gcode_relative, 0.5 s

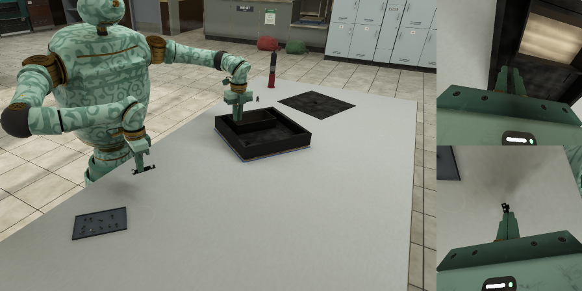R 483 -141 828, 1 0 -100, -96 27 -1, 0. L 526 325 872, 0 0 -100, 42 91 0, 10. Base. Camera 1258 -586 1407, -59 64 -50, 73 68 0

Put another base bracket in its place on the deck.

T1 G91 G1 X-0.4 Y0.0 Z28.6
